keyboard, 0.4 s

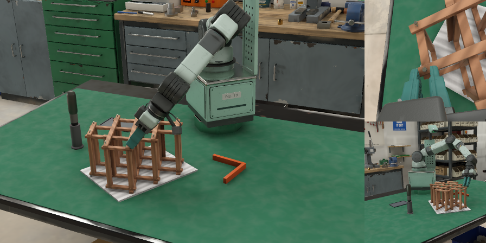R -178 712 1501, -61 79 5, 25 13 96, 16. Camera 896, -1 40 92, 100 3 0

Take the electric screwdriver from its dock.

> a19 r25 w20 q4 l3 z26
